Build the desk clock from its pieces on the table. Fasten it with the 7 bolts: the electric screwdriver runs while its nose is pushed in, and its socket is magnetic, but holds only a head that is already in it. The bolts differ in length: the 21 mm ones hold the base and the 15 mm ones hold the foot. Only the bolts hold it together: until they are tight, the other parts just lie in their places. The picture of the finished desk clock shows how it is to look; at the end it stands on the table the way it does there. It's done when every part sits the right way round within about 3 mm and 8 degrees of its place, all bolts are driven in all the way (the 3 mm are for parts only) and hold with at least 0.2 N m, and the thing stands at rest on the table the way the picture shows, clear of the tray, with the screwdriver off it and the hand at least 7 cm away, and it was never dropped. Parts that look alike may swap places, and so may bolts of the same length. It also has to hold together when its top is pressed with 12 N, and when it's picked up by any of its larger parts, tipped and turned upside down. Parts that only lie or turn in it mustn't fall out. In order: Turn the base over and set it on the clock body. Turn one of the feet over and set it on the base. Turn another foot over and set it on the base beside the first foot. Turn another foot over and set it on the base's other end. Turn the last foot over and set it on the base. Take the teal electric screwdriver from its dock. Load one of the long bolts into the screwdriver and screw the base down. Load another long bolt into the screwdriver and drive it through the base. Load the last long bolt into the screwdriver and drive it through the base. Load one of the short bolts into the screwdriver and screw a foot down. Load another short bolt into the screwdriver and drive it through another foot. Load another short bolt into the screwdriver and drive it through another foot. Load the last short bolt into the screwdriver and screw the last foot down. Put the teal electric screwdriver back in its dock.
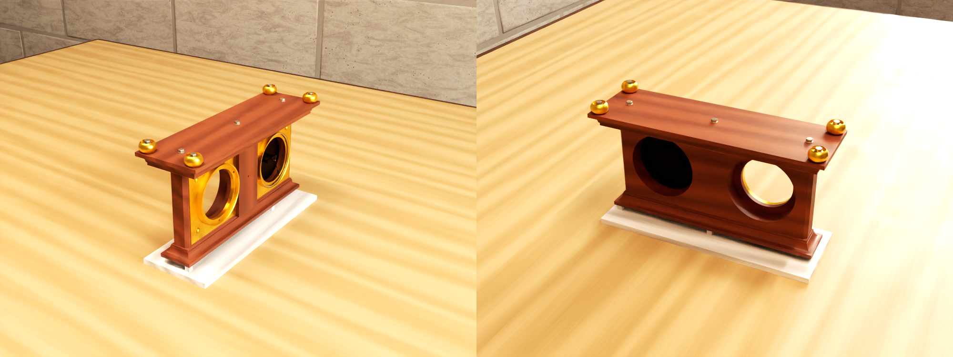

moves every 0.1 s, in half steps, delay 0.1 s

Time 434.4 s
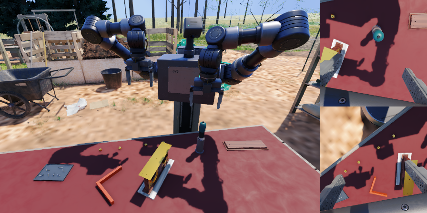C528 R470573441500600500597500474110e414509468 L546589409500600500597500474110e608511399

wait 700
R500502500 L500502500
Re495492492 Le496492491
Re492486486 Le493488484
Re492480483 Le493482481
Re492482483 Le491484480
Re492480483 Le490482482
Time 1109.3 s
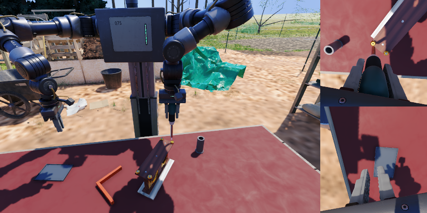C528 R380609397500600500526500404016e336506421 L509597400501600501400501503034e559493402

L504506490
L504506490
L502506497
L500506500
L499504502
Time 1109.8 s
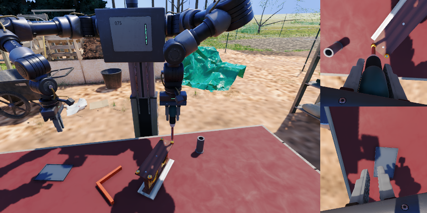C528 R380610396500600500526500404016e336506421 L510599398501600501400501503034e559495402

L500504500
L500502500
L500502500
hold
L499500502
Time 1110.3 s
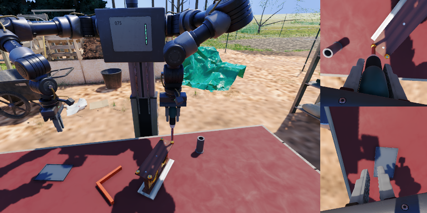C528 R380610396500600500526500404016e336506421 L510600398501600501400501503034e559496402

L497502501
L497504501
L497504501
L499504502
hold
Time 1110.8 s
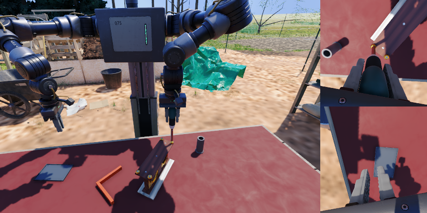C528 R380610396500600500526500404016e336506421 L509602398501600501400501503034e558497401

L502502501
L502504501
L502506501
L500506500
L500498500
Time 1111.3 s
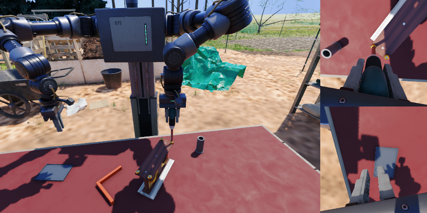C528 R380609397500600500526500404016e336506421 L509602398501600500400501503034e558497401

hold
hold
hold
hold
hold
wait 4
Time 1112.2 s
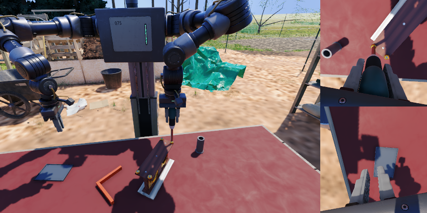C528 R380609397500600500526500404016e336506421 L509602398501600500400501503034e558497401

L502500501
hold
L503502502
hold
L501500503
hold
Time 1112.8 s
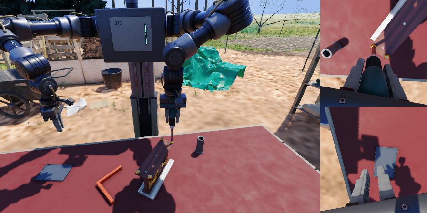C528 R380609397500600500526500404016e336506421 L509602398500600500400500503034e559497402

L499500502500502500500
L499502497
hold
L498502499
hold
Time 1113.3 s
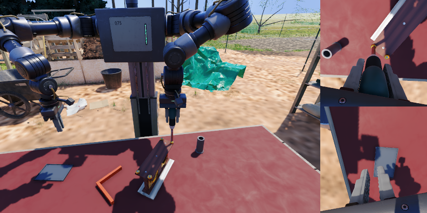C528 R380609397500600500526500404016e336506421 L509602398500600501400500503034e558497402

hold
L500500500
hold
hold
hold
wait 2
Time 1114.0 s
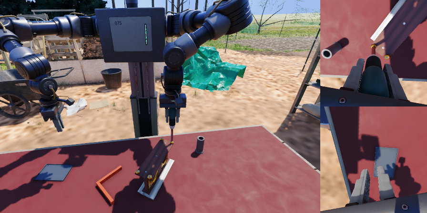C528 R380609397500600500526500404016e336506421 L509602398500600500400500503034e559497402

hold
L500504500
L499506502
L499510502
L499514502
hold
L500510500
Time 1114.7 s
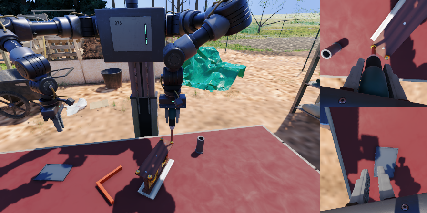C528 R380609397500600500526500404016e336506421 L509603398501600500400501503034e558498401

hold
hold
hold
hold
L500510500
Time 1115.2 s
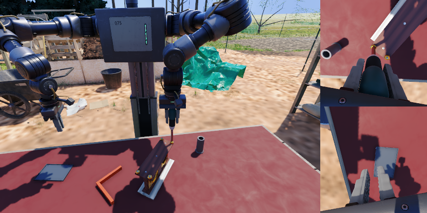C528 R380609397500600500526500404016e336506421 L509603398501600500400501503034e558498401

hold
hold
L500510500
hold
hold
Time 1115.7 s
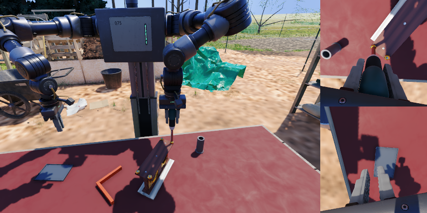C528 R380609397500600500526500404016e336506421 L509603398501600500400501503034e558498401

L500510500
hold
hold
L500510500
hold
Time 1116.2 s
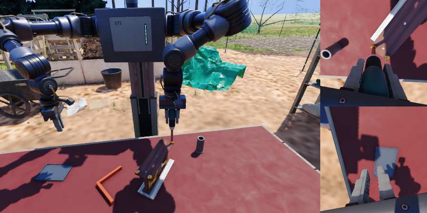C528 R380609397500600500526500404016e336506421 L509603398501600500400501503034e558498401

L500510500
hold
L500510500
hold
L500510500
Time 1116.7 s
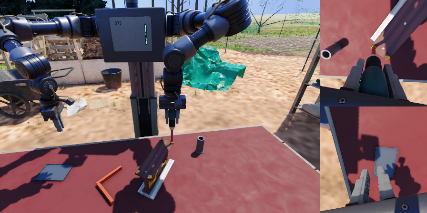C528 R380609397500600500526500404016e336506421 L509604398501600500400501503034e558498401

hold
L500510500
hold
L500510500
hold
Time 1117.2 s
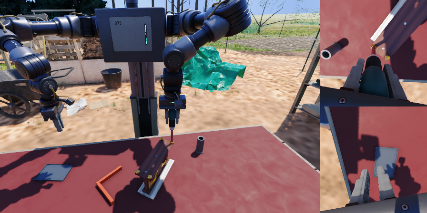C528 R380609397500600500526500404016e336506421 L509604398501600500400501503034e558499401

L500510500
hold
L500510500
L500512500
hold
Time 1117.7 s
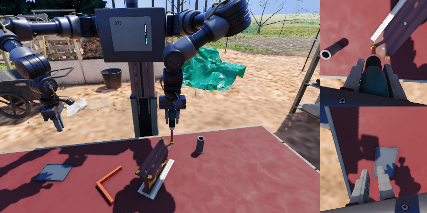C528 R380609397500600500526500404016e336506421 L509604398501600500400501503034e558499401

hold
hold
hold
hold
hold
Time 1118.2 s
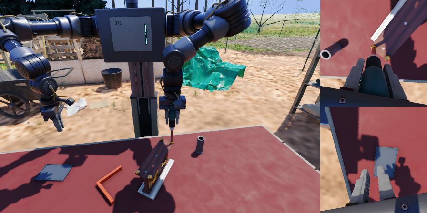C528 R380609397500600500526500404016e336506421 L509604398501600500400501504034e558499401

hold
hold
hold
hold
hold
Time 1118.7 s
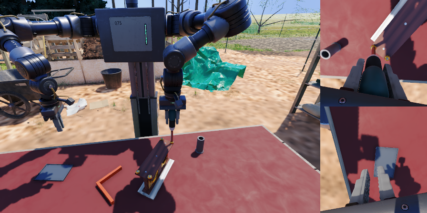C528 R380609397500600500526500404016e336506421 L509604398501600500400501503034e558499401

hold
hold
hold
hold
hold
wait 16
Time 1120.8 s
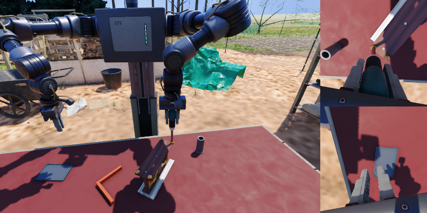C528 R380609397500600500526500404016e336506421 L509604398501600500400501503034e558499401

hold
hold
hold
hold
hold
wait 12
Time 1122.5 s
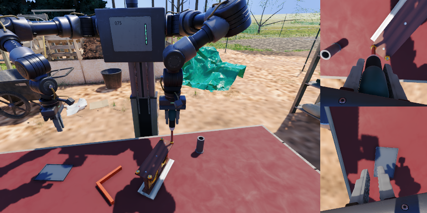C528 R380609397500600500526500404016e336506421 L509604398501600500400501503034e558499401

hold
hold
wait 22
L500506500502496501500
L500500500502492501500
L500496500500492500500
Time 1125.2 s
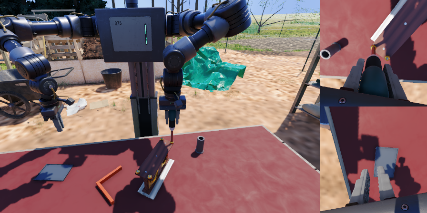C528 R380609397500600500526500404016e336506421 L509604398501600500400501501034e558499401

L500494500499494502500
L500494500
L500492500
L498488499
L498486499
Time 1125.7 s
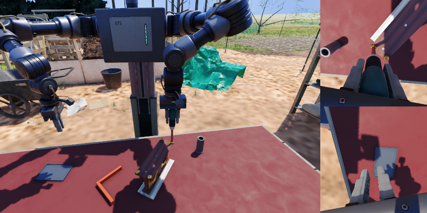C528 R380609396500600500526500404016e336506421 L509602398500600500400500499034e559498402

L499484502
L501482503
L505478503500498500500
L516478505500496500500
L539482517501490498500
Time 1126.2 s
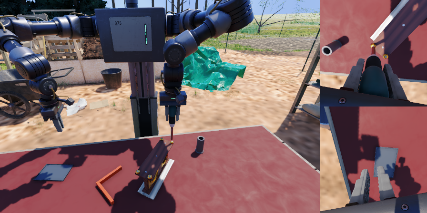C528 R380609396500600500526500404016e336506421 L510598398500600500400500497034e561495403

L567492529501482498500
L587502542500474500500e596520547
L597510548500468500500
L599518549502464501500
L598526546500464500500e600538573
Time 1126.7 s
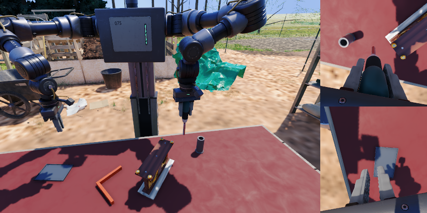C528 R380609397500600500526500404016e336506421 L530599408500600500403500476034e581498414

L595532544500466500500
L591538542501470498500
L574542532500476500500
L550540521500484500500
L524530510500492500500
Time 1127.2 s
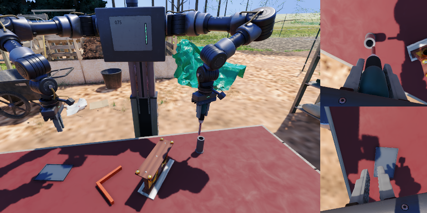C528 R380609397500600500526500404016e336506421 L550608417500600500411500454034e599507431

L508518502
hold
hold
hold
hold
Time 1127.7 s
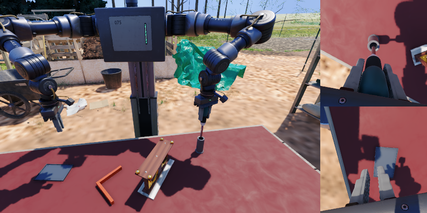C528 R380610397500600500526500404016e336506421 L551611417500600501412500453034e600509432

L500500500
hold
hold
hold
hold
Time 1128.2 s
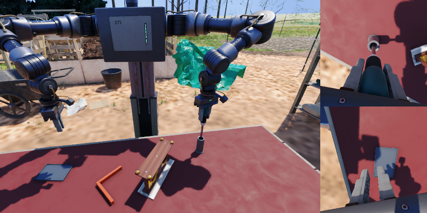C528 R380609397500600500526500404016e336506421 L551611417500600501412500453034e600509432

hold
hold
hold
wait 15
L499504502
L499514502
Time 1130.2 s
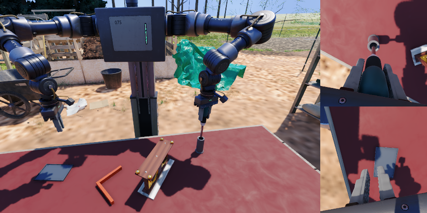C528 R380609397500600500526500404016e336506421 L551612417500600501412500453034e600509432

L500528500
L502540501e497534498
L502546501e498544503
L499548502
L497546501
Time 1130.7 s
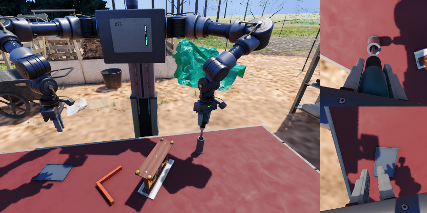C528 R380609396500600500526500403016e336506421 L551621417500600501412500453034e599517431

L498552503
L499542502
L500534500
L500520500
hold
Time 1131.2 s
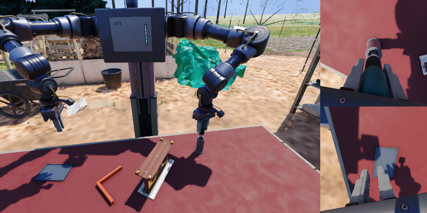C528 R380610396500600500526500404016e336506421 L551631417500600501412500453034e597523430

hold
hold
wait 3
L500500500
L500504500
L500508500
